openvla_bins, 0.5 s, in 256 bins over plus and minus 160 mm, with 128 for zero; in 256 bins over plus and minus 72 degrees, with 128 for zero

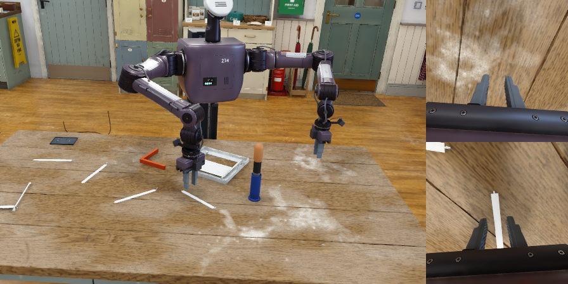R -88 162 1563, -4 90 43, 68 -29 68, 32. L 461 51 1770, -4 91 42, 14 42 -89, 26. Base. Camera 862, 4 -91 -42

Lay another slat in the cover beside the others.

127 144 135 128 127 127 56 128 128 128 128 128 128 60 128 128 128
